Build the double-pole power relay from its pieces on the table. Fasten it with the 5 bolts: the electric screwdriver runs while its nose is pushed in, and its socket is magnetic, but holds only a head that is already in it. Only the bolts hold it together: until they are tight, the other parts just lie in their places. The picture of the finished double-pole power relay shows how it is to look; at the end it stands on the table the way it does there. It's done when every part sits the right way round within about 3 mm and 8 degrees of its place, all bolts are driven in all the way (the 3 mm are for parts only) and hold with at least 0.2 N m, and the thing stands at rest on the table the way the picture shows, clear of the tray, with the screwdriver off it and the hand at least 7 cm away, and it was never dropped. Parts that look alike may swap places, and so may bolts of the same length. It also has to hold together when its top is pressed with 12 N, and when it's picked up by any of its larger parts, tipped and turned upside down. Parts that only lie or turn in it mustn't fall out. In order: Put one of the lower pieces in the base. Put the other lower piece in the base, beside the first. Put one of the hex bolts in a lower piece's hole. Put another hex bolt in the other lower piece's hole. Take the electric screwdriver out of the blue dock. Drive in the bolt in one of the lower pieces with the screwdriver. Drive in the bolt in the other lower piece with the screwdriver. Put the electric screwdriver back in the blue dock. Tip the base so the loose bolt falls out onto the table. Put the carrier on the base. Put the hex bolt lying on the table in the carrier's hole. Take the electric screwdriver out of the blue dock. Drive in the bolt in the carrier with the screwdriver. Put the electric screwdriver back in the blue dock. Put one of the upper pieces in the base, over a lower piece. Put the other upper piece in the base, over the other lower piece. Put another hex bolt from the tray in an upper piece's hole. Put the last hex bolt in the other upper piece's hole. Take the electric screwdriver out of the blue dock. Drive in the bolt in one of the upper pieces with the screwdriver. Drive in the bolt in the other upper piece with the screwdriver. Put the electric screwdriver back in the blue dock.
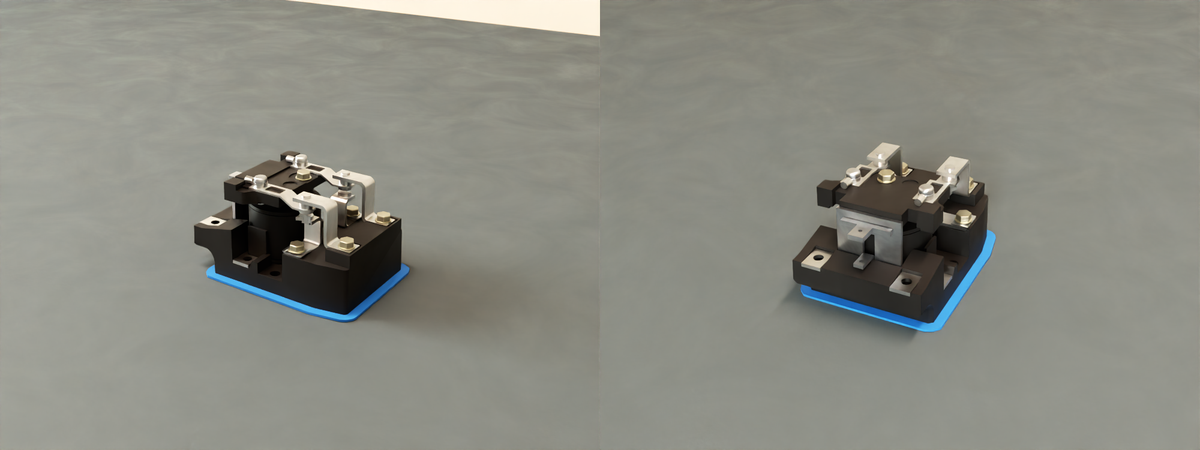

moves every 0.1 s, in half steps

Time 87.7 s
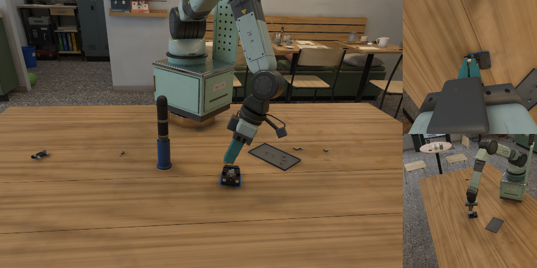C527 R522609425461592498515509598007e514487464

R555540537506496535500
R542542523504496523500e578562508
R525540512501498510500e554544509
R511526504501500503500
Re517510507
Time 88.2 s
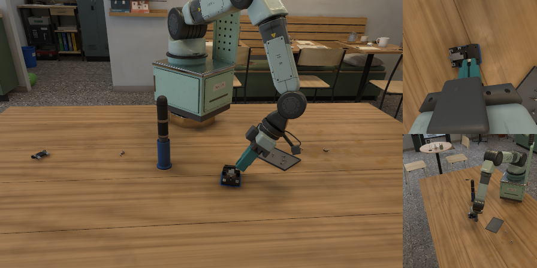C527 R530618429448585499512508599007e532500466

hold
R500500500
hold
hold
R500502500
hold
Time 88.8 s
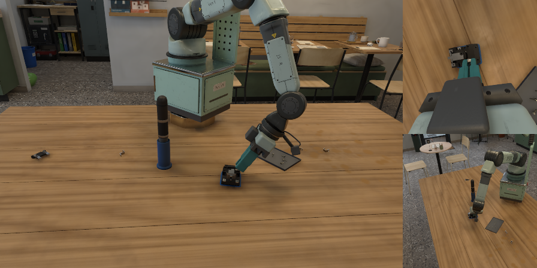C527 R529618429448585499512508599007e534500467

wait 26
R500502500
R500504500
R500504500
hold
R500502500
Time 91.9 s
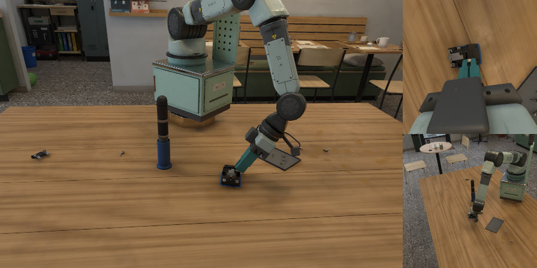C527 R529619429448585499512508599007e534501467

R500502500
R500502500
R500502500
R500504500
hold
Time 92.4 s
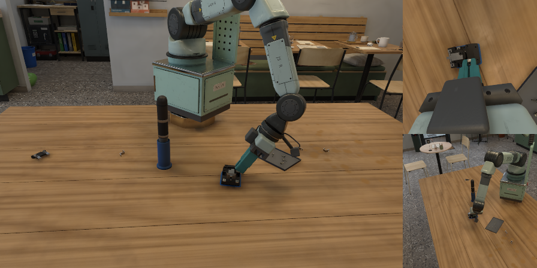C527 R529620429448585499512508599007e534501467

R500504500
R500500500
hold
hold
hold
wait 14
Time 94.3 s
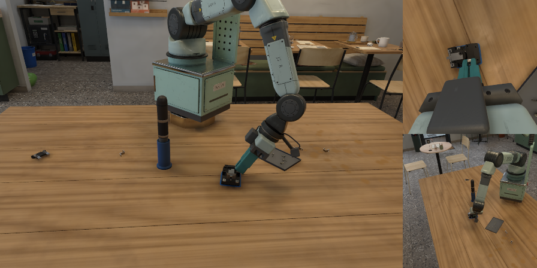C527 R529620429448585499512508599007e534502467

R500500500500500500514
R500500500500500500504
hold
hold
hold
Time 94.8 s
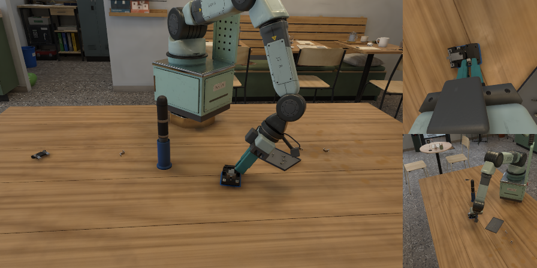C527 R529620429448585499512508599011e534502467

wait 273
R502498501
R502494501
R503488499
R503484499
R496474500501502503500
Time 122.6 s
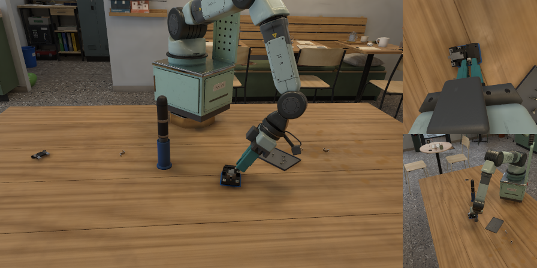C527 R530618429448585499512508599011e534500467

R485464503503506506540
R460460506506516515540
R433462509510526524540
R412466511514532528540
R399470513516536529536
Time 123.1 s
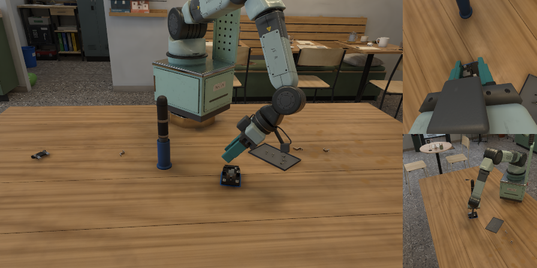C527 R520608430438578512525506597038e530498466

R395474513517536528500
R398478515520534527500e457532467
R396484518521534528500
R402490521520534525500
R413504525516528520500
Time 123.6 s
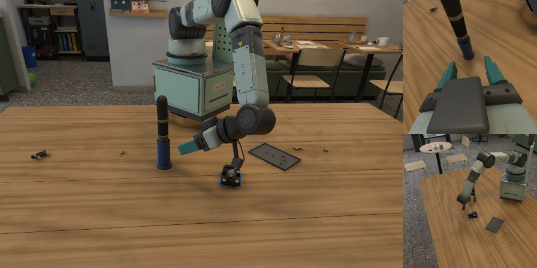C527 R492603434430556545554500584066e519508457

R430518528509516512500
R444526531506508506500
R460526528
R466524525e485502494
R468522521
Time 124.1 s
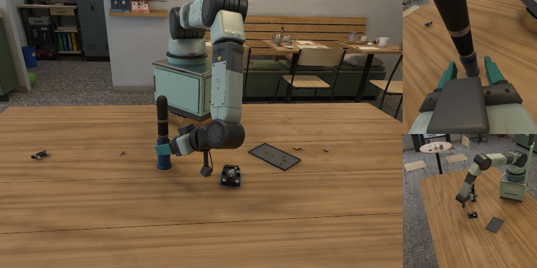C527 R474608442432547557564499577066e513512453

R477518517
R483514514
R490510510
R493506508
R497504505
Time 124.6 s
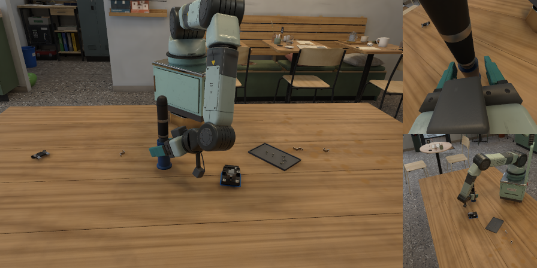C527 R470612446432547557564499577066e512513453

hold
R500500500
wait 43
R500500500499500502488
R498500499
R497500496500500500500
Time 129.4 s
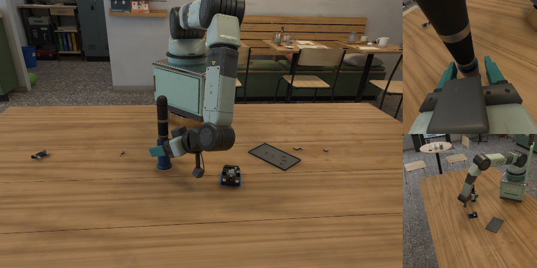C527 R470612446432547556564500577066e512513453

hold
hold
R500500500500500500492
hold
R500500500500500500495
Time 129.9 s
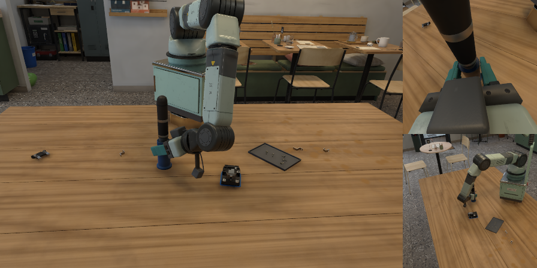C527 R470612445432547556564500577046e511514453

hold
R500500500500500500492
hold
R500500500500500500490
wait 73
R500498500
hold
R500496500
R500492500
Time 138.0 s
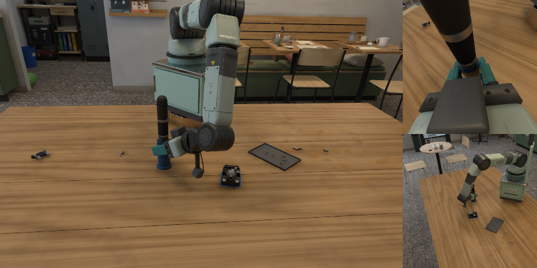C527 R470612445432547556564500577044e511513453

hold
hold
R500492500
hold
hold
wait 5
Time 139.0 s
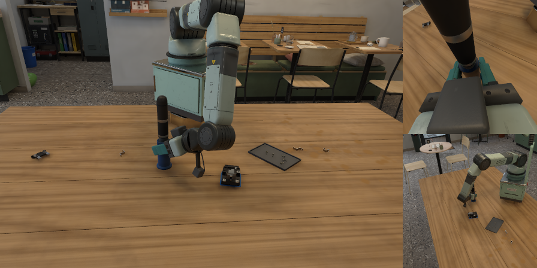C527 R470611445432547556563500577043e512513453

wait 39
R497494501
R497492501
R497490501
hold
hold
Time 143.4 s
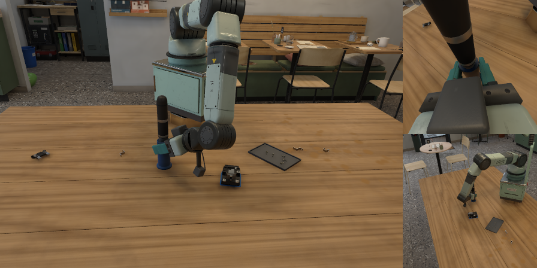C527 R470611445432547556563500577042e512512453

hold
R496494503500500500490
hold
hold
hold
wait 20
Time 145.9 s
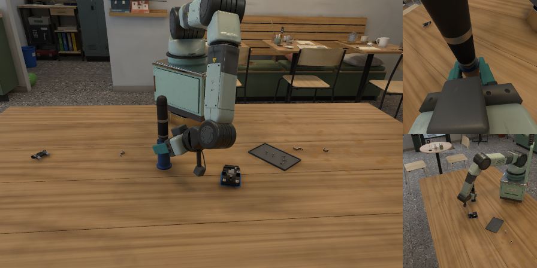C527 R471611445432548555563500578041e512512453

hold
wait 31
R496498503
R496500503
hold
R496500503500502500515
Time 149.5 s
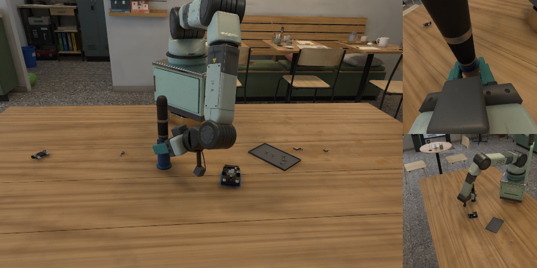C527 R471611445432547556563500578041e512512453

R496500503500502500504
R497500501500502500508
hold
R500502500500500500512
hold
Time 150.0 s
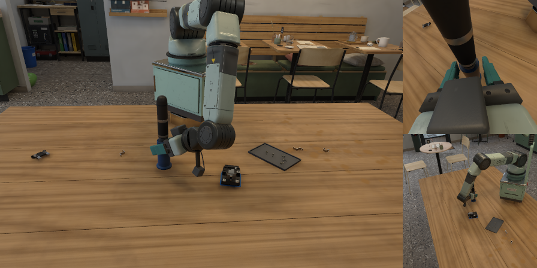C527 R470611445432547556564500577058e512512453

R500500500500500500508
hold
hold
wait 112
R504498497
R508494493
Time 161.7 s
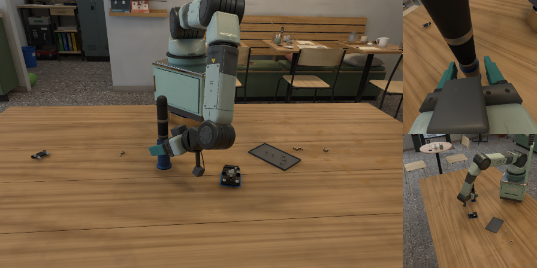C527 R470611445432547556564500577066e512512453

R516488488
R523482483
R530478475
R534474471
R547470473498498499500e512490507
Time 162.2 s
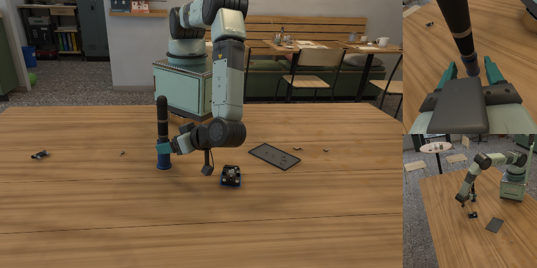C527 R476606440432547556564500577066e514511454

R567468482496492495500
R583476495494486490500
R597490510490480485500
R603504520487478482500
R606510527488476480500
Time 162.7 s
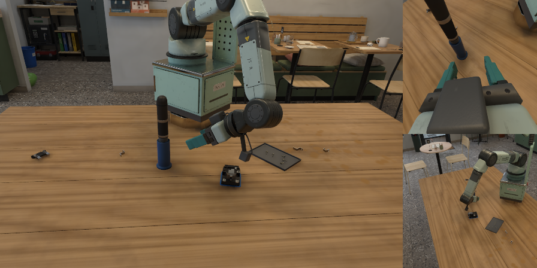C527 R500601440431558542552500585066e525502461

R605512528489476478464e563464548
R604512530489476478500e573468558
R605510528489476478500
R607510529491478479500
R608510528493478480500e551484553
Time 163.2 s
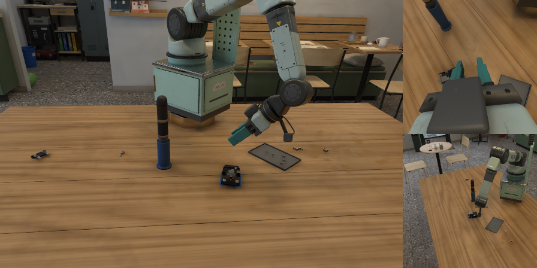C527 R525604447436573523534500594033e540494475

R605512526494478478500
R605514526494478478500
R603516529496478477500
R602518531498478478500
R604518530498476478500
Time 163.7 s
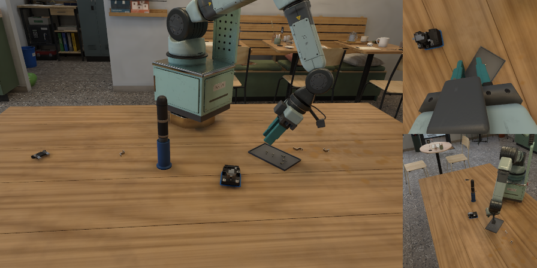C527 R556608456450586506511500599030e550492486

R603516529498476478500
R603516529499478477500
R605520528500478475500
R603522529500476475500
R603522529502476476500
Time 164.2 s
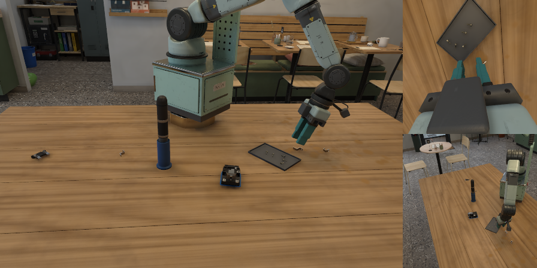C527 R584613464469595497489500599030e556495492

R604524530504476477500
R600526530504476477500
R586524527505478478500
R572524523505482482500
R547526514501490489500
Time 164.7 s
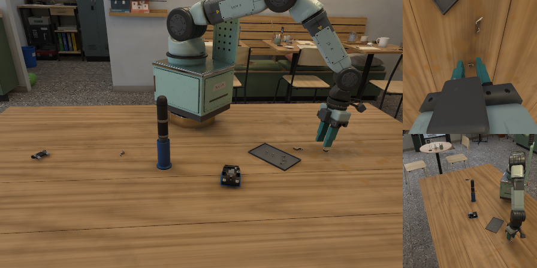C527 R607619471487599496471500596030e561503494

R526524507501496494500
R509514500
hold
R500500500
hold
R501502498
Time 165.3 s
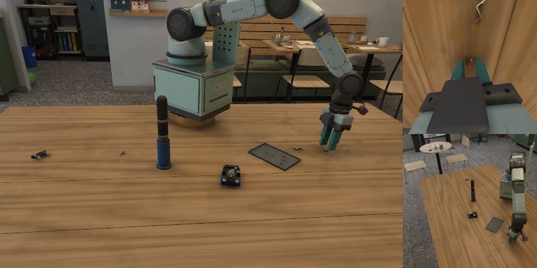C527 R612623473491600497468500595030e563507494

hold
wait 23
R500500500500500500494
R502502501
R504506502
R504508500
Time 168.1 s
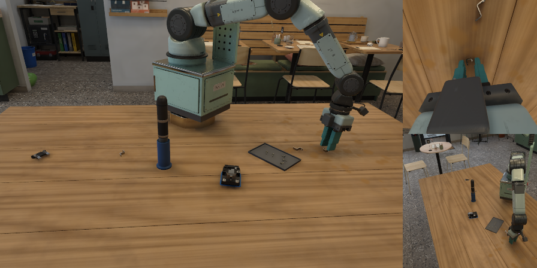C527 R612624473491600497468500595024e563508494

R504506500
R503506499
R501508498
hold
R500504500
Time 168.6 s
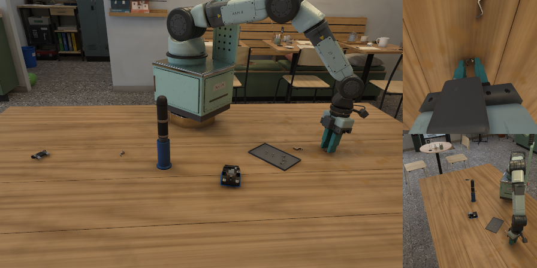C527 R613626472491600497468500595024e563510494

hold
R500502500
hold
R501502498
hold
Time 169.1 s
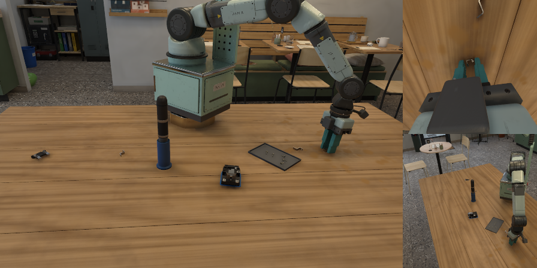C527 R613626472491600497468500595024e564510494

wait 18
R499500502
R500498504
hold
hold
hold
R499502502
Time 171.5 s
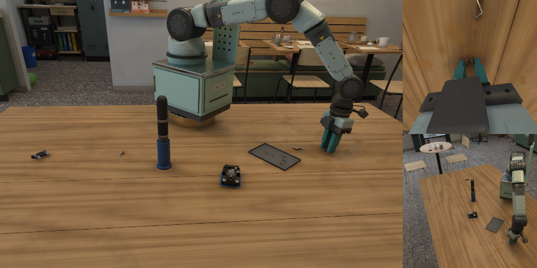C527 R613626473491600497468500595024e564510494

hold
R500502500
hold
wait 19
R500500500500500500476
hold
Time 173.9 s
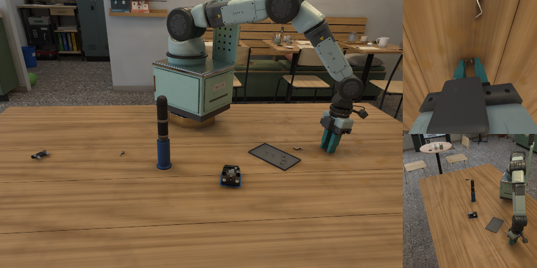C527 R613626473491600497468500595022e564510494

hold
hold
hold
hold
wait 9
R500494500501500498500
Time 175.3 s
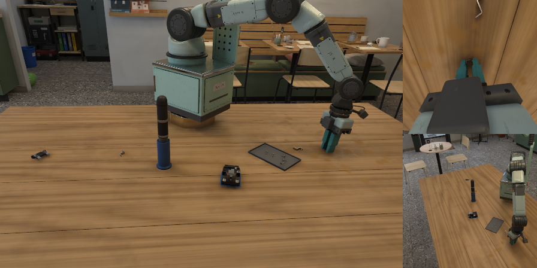C527 R613626473491600497468500595015e564510494

R500484500505498491500
R498478499507496479500
R498482499512494466500
R497486501518492455500
R497490501522490448500
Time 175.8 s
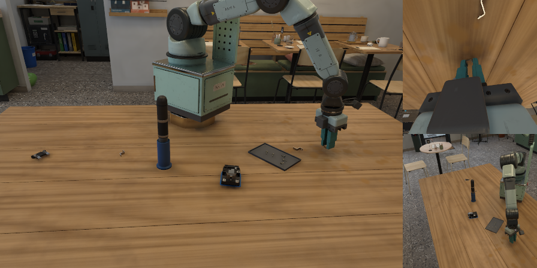C527 R613622473515599506464500593015e553502484

R497492501524490445500
R497494501526490444500
R498494499527490442500e337612374
R501494498527490442500
R501496498524492447500
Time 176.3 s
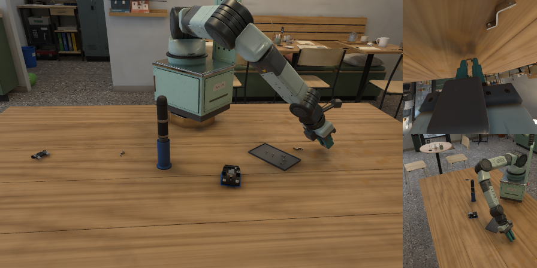C527 R612620473562572532454499589015e517522453

R499500497522492455500
R501506498518494467500
R499512497513496477500
R500512500507498488500
R500508500503500495500
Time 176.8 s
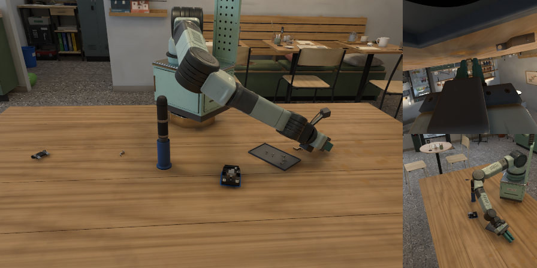C527 R612622473574552542451500587015e497552450

hold
hold
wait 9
R500502500
R499504502
R499504502
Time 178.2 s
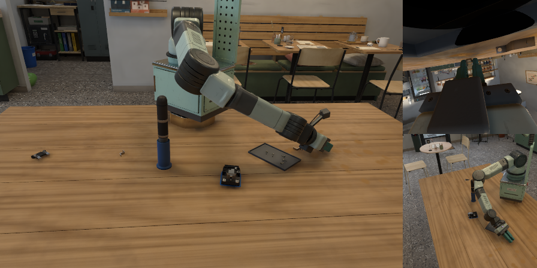C527 R612623473575551542451500587015e497553451

R500504500
hold
R500502500
R500502500
R500504500
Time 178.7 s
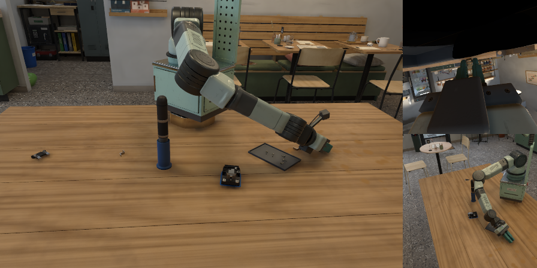C527 R612623473575551542451500587015e497554451

hold
R500500500
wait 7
R500500500500500500514
R500500500500500500511
hold
hold
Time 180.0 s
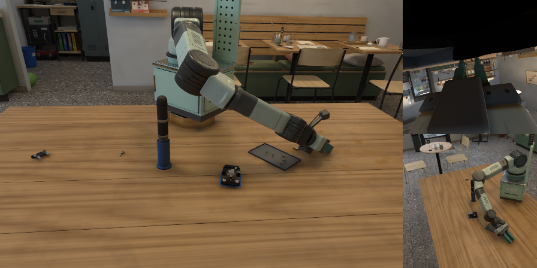C527 R612623473575551542451500587026e497554451

hold
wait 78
R498496499
R498492499
R496488498
R495478497
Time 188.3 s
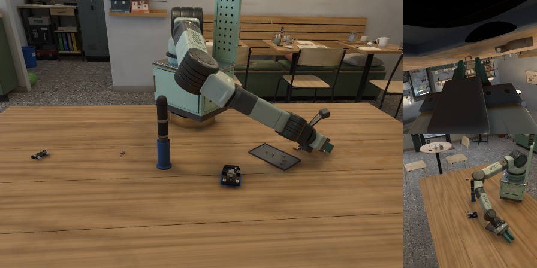C527 R612622473575551542451500587026e497553450

R496460495500506500500
R499444497501516498500
R500432500502536496500
R499428502501554494503
R498438499501566494500
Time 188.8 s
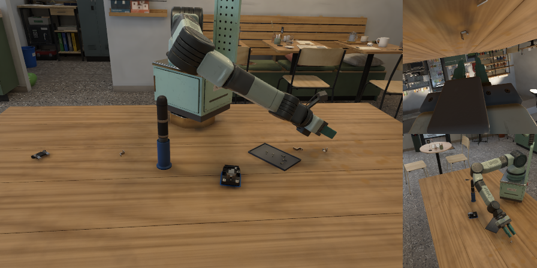C527 R611607472584549523474500597026e493536448

R497456496501570494500
R497470496501572494500e550468505
R499488497498570495495
R501504498497568494500
R500518500497570494500
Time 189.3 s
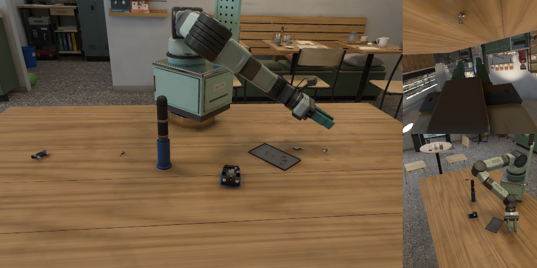C527 R611600471583545467537499593027e506532449

R500536500496572495500e598596533
R500552500496570495500
R501564503496562495500
R502570505496552498500e584578560
R501560503498532499500e564536545
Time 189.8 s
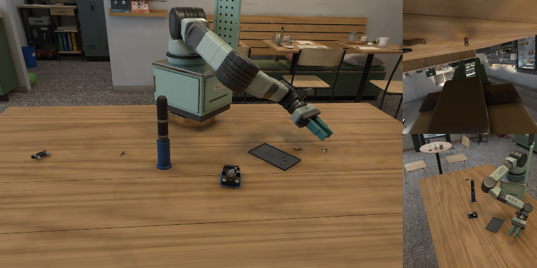C527 R610614472553541425582499558024e529556461

R502546501498514499500
R500526500
R502512501
hold
hold
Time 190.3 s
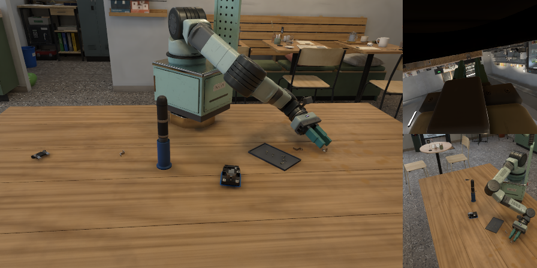C527 R610620472548540422585500552024e533559465

R500502500
hold
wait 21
R500500500500500500494
R500504500e508492502
R498506499
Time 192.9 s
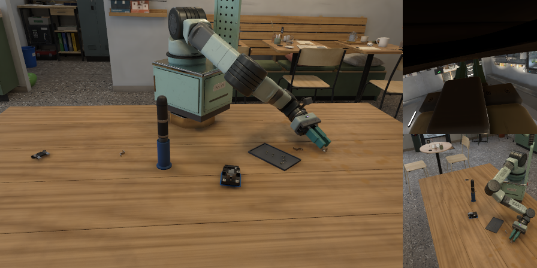C527 R610621472548540422585500552018e533559465

R498506499e512486502
R498506499502502501500
R500506500e510492503
R500508500
hold
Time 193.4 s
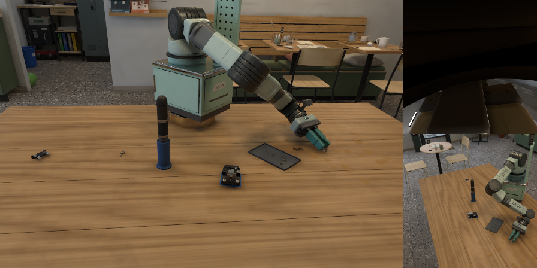C527 R610623472547540422586500552018e536556466

R500504500
hold
R500502500
hold
R499502502
R499502502
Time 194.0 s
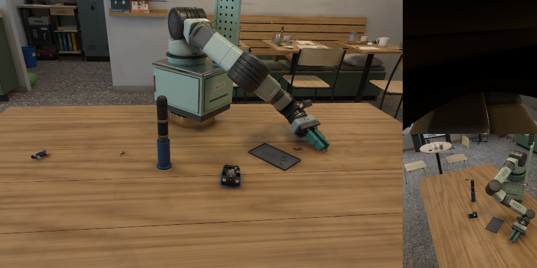C527 R610623472547540422586500552018e536557466

R500504500
hold
R500500500
hold
hold
hold
hold
hold
hold
R501502498
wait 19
R501502498500500500482
hold
hold
hold
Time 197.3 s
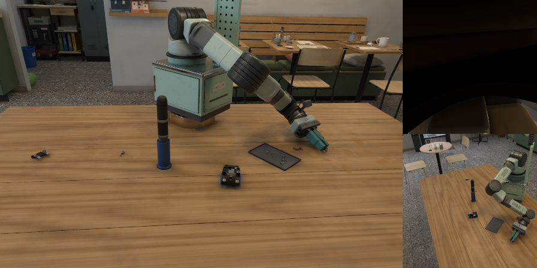C527 R610623472547540422586500552008e536557466

hold
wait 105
R504500502
R515496501
R530488503500498500500
R545480504502492501500
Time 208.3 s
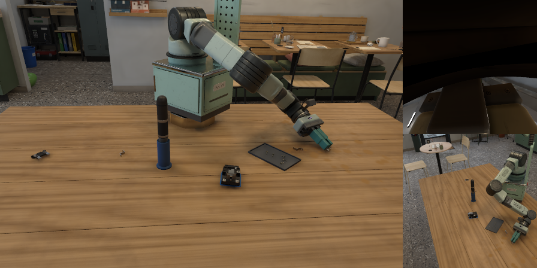C527 R614622472548541422585500553007e537557467

R553478504505486503500
R546476503510470508500
R530478499515454510500
R512480491517442514500
R496484486517436519500
